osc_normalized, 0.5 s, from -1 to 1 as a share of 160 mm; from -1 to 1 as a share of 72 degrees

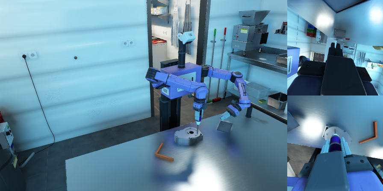R 510 -201 229, -1 1 -100, 31 -95 -1, 35. L 491 62 122, -24 -83 -51, 96 -28 0, 5. Base. Camera 1367 -1051 964, -81 41 -43, 47 88 -5

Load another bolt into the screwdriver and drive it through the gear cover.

[0.000, 0.000, 0.000, 0.000, 0.000, 0.000, 0.47, -0.146, 0.224, -0.132, 0.306, -0.179, -0.295, 0.84, 0.000, 0.000, 0.000]
